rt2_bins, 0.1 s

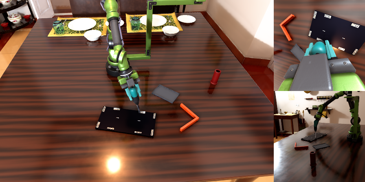R 426 88 158, 27 28 -92, 27 -94 -21, 40. Camera 1111 41 865, -71 6 -70, 9 100 0

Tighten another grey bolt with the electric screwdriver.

0 129 122 126 139 131 127 174
